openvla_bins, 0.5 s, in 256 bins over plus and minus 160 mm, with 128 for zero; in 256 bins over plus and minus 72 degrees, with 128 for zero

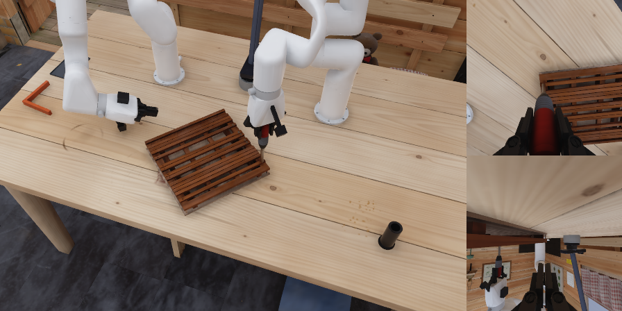R -288 -153 1447, 92 10 37, -17 -77 62, 2. L 92 -79 1238, 1 63 77, -92 31 -24, 32. Camera 1122, -1 -62 -78

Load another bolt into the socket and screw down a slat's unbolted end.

128 128 128 128 128 128 0 128 122 121 128 127 126 0
